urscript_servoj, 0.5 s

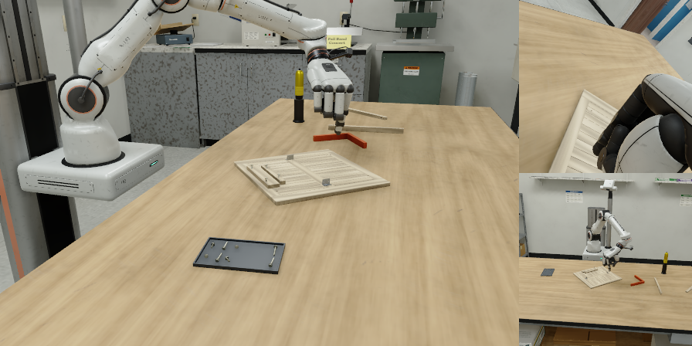R joints -30 37 74 -70 87 78, 718 202 866, 5 -8 -100, 53 -84 10, 0, tips 30 63 114, 25 66 176, 9 61 105, -14 57 94, -31 55 84. Torso joints 380. Base. Camera 857 -989 1167, -28 90 -34, 96 29 -1
servoj([-0.5268, 0.6538, 1.2897, -1.2241, 1.5220, 1.3583])
rq_move(255)
set_thumb([0.030, 0.063, 0.114])
set_index([0.025, 0.066, 0.176])
set_middle([0.009, 0.061, 0.105])
set_ring([-0.014, 0.057, 0.094])
set_little([-0.031, 0.055, 0.084])
set_torso([0.380])
set_base([0.000, 0.000, 0.0000])

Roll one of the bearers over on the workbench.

servoj([-0.5089, 0.6855, 1.1845, -1.0365, 1.5165, 1.0284])
rq_move(254)
set_index([0.024, 0.068, 0.177])
set_middle([0.009, 0.062, 0.104])
set_ring([-0.014, 0.057, 0.093])
